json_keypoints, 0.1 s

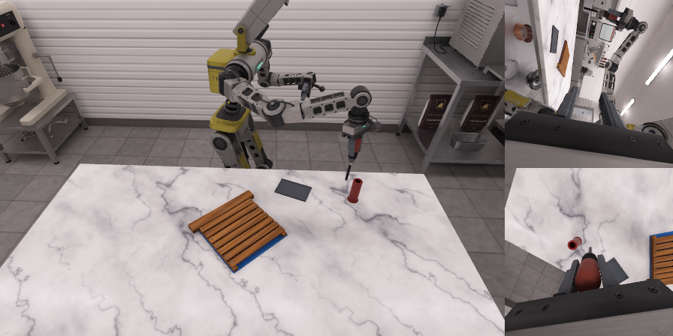R 594 -359 299, 12 -7 -99, -52 -85 0, 32. L 310 141 238, 0 -100 1, 0 1 100, 40. Base. Camera 524 -1324 987, -25 72 -65, 95 32 -1
{"right": {"points": [580.5, -350.1, 417.5, 607.9, -336.5, 298.6, 580.7, -381.2, 298.7]}, "left": {"points": [309.7, 261.4, 236.8, 309.4, 141.7, 268.0, 309.6, 141.2, 207.7]}, "base": [0.0, 0.0, 0.000]}

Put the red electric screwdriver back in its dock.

{"right": {"points": [612.0, -318.8, 420.5, 630.7, -314.9, 301.6, 624.2, -333.8, 301.7]}, "left": {"points": [309.6, 261.8, 236.8, 309.3, 142.1, 268.1, 309.5, 141.6, 207.8]}, "base": [0.1, 0.0, 0.000]}
